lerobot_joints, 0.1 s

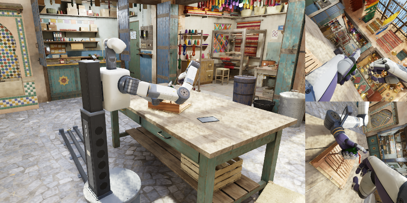R joints 71 27 -35 73 88 -91 -83, 659 -140 243, 47 17 -86, -34 94 0, 1, tips 17 35 106, 18 59 108, 6 43 74, -10 40 66, -21 39 60. L joints 68 12 -98 93 138 83 13, 621 -96 211, 69 -69 23, -66 -72 -19, 0, tips 68 -94 79, 21 -44 86, 5 -35 77, -11 -32 72, -28 -43 76. Torso joints 590. Base. Camera -670 -1299 609, 62 73 -28, 76 -64 -1
{"right_j1.pos": 71.0, "right_j2.pos": 27.2, "right_j3.pos": -35.3, "right_j4.pos": 73.3, "right_j5.pos": 88.3, "right_j6.pos": -91.1, "right_j7.pos": -83.2, "right_grip.pos": 2, "right_thumb_x.pos": 17.4, "right_thumb_y.pos": 34.7, "right_thumb_z.pos": 106.2, "right_index_x.pos": 18.2, "right_index_y.pos": 59.2, "right_index_z.pos": 107.6, "right_middle_x.pos": 6.3, "right_middle_y.pos": 43.1, "right_middle_z.pos": 73.6, "right_ring_x.pos": -9.6, "right_ring_y.pos": 40.0, "right_ring_z.pos": 65.7, "right_little_x.pos": -21.4, "right_little_y.pos": 39.5, "right_little_z.pos": 59.6, "left_j1.pos": 67.7, "left_j2.pos": 11.5, "left_j3.pos": -98.4, "left_j4.pos": 93.3, "left_j5.pos": 138.0, "left_j6.pos": 82.9, "left_j7.pos": 13.3, "left_grip.pos": 0, "left_thumb_x.pos": 67.5, "left_thumb_y.pos": -94.1, "left_thumb_z.pos": 79.2, "left_index_x.pos": 21.4, "left_index_y.pos": -44.0, "left_index_z.pos": 86.5, "left_middle_x.pos": 4.9, "left_middle_y.pos": -35.0, "left_middle_z.pos": 77.1, "left_ring_x.pos": -10.8, "left_ring_y.pos": -31.6, "left_ring_z.pos": 72.3, "left_little_x.pos": -28.3, "left_little_y.pos": -42.5, "left_little_z.pos": 76.3, "t1.pos": 590.2, "forward.pos": 0.0, "left.pos": 0.0, "turn_left.pos": 0.0}

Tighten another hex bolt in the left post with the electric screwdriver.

{"right_j1.pos": 70.9, "right_j2.pos": 27.3, "right_j3.pos": -35.3, "right_j4.pos": 73.4, "right_j5.pos": 88.3, "right_j6.pos": -91.1, "right_j7.pos": -83.1, "right_grip.pos": 1, "right_thumb_x.pos": 17.5, "right_thumb_y.pos": 35.4, "right_thumb_z.pos": 106.3, "right_index_x.pos": 18.1, "right_index_y.pos": 59.1, "right_index_z.pos": 107.5, "right_middle_x.pos": 6.2, "right_middle_y.pos": 43.2, "right_middle_z.pos": 73.8, "right_ring_x.pos": -9.6, "right_ring_y.pos": 40.0, "right_ring_z.pos": 65.8, "right_little_x.pos": -21.4, "right_little_y.pos": 39.5, "right_little_z.pos": 59.7, "left_j1.pos": 67.7, "left_j2.pos": 11.5, "left_j3.pos": -98.4, "left_j4.pos": 93.4, "left_j5.pos": 138.2, "left_j6.pos": 82.9, "left_j7.pos": 12.9, "left_grip.pos": 0, "left_thumb_x.pos": 64.0, "left_thumb_y.pos": -95.0, "left_thumb_z.pos": 80.2, "left_index_x.pos": 21.4, "left_index_y.pos": -42.8, "left_index_z.pos": 82.4, "left_middle_x.pos": 4.9, "left_middle_y.pos": -36.4, "left_middle_z.pos": 71.7, "left_ring_x.pos": -10.9, "left_ring_y.pos": -32.7, "left_ring_z.pos": 67.5, "left_little_x.pos": -28.4, "left_little_y.pos": -42.2, "left_little_z.pos": 74.6, "t1.pos": 590.3, "forward.pos": 0.1, "left.pos": 0.0, "turn_left.pos": 0.0}
